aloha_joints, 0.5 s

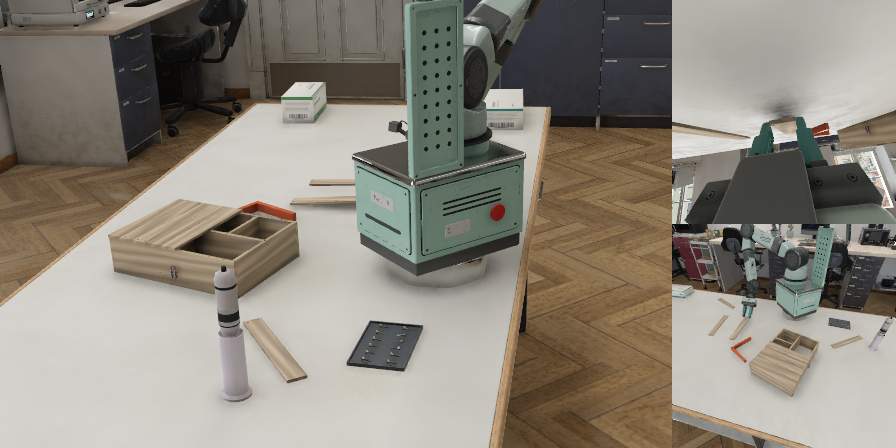R joints 65 68 27 132 -62 -22 140, 346 -95 39, 50 51 -70, -71 70 0, 34. Camera -1368 1002 772, 81 -46 -37, -51 -86 -5
[1.143, 1.194, 0.476, 2.311, -1.075, -0.393, 2.450, 0.36]

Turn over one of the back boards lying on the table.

[0.800, 0.649, 0.538, 2.381, -0.642, 0.085, 2.612, 0.32]
